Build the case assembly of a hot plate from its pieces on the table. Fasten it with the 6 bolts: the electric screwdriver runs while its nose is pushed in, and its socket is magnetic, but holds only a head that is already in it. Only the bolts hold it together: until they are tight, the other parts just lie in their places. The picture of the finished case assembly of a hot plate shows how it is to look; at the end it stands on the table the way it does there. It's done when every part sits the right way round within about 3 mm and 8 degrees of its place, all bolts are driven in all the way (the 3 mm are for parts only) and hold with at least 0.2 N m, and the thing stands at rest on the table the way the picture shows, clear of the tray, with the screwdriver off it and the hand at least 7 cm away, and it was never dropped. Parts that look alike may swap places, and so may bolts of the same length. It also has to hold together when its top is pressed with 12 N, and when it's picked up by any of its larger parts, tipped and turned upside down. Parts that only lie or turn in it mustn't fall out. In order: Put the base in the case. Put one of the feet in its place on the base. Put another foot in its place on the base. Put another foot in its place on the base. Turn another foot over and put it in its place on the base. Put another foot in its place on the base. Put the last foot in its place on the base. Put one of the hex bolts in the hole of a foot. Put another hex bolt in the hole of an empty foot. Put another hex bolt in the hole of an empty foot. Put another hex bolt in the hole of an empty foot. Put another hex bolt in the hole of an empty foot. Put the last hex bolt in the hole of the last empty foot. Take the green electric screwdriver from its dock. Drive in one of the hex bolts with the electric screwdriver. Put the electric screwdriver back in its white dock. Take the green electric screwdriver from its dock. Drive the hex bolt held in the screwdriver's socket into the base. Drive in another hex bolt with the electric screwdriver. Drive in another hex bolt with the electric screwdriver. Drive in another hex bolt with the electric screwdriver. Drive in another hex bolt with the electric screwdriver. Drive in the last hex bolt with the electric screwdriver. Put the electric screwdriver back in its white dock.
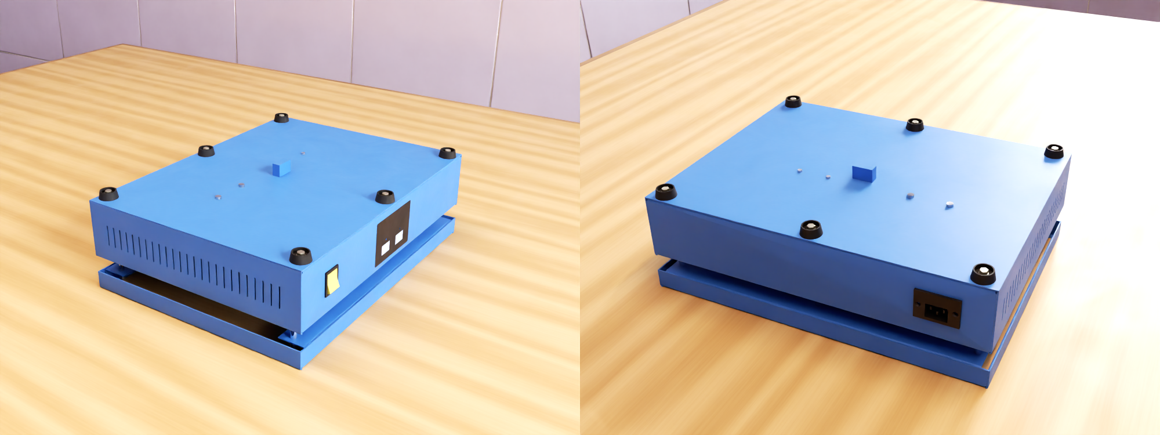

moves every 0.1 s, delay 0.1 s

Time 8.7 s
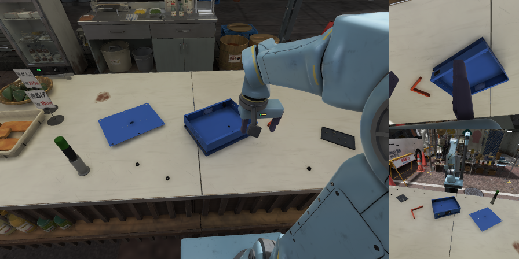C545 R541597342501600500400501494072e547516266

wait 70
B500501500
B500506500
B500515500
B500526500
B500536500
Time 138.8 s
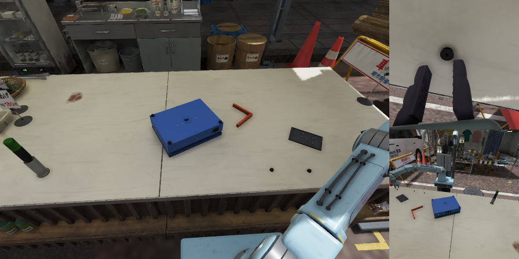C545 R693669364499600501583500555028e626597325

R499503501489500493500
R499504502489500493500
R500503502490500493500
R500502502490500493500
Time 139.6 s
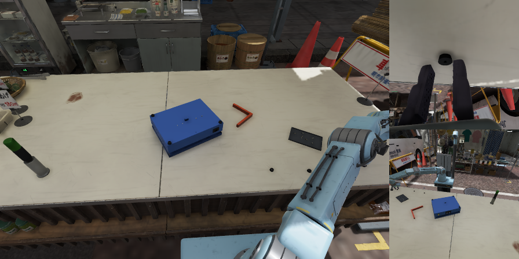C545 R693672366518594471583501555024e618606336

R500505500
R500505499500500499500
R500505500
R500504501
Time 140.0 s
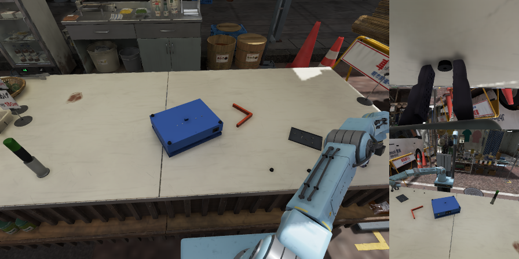C545 R693674366520593470583500555024e618607336

R501504500
R500500500
hold
hold
hold
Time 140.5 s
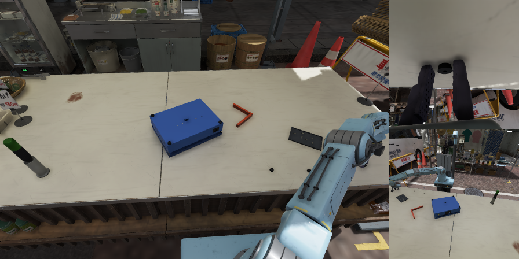C545 R693674366520593470583500555024e618608336

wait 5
R500500500500500500489
R499500499
hold
R499499500
hold
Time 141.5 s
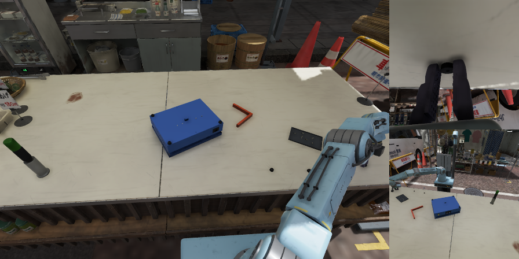C545 R693674366520593470583500555016e617607337

R500500500500500500495
hold
hold
hold
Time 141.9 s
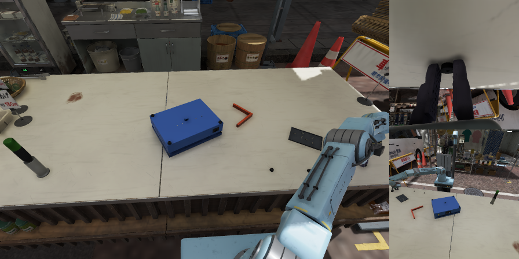C545 R693674366520593470583500555016e617607337

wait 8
R500499500
R500497500
R499494500502500501500
R496490500507500505500
R494488499513500509500
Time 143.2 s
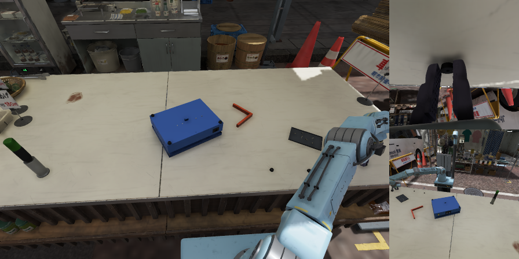C545 R692672366517595475583500555016e617603336

R490491499522500515500
R486495500528500519500
R485496499532500521500
R485496499533500522500
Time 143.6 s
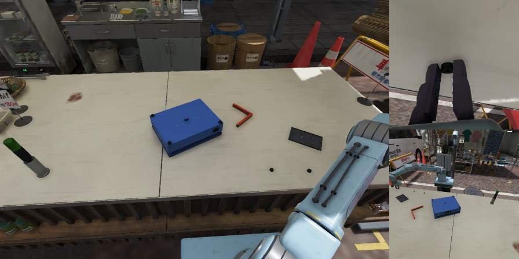C545 R687669365492599512583500555016e625588323

R486496499534500523500
R485496500533499522500
R486496500532499521500
R487497499529500519500
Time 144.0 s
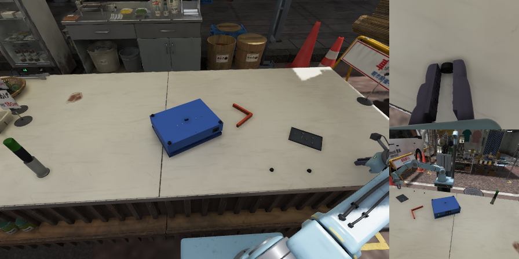C545 R680668365463574556583500556016e637589304

R491501499522500515500
R495505499514500509500
R497508500507500504500
R499509499502500502500
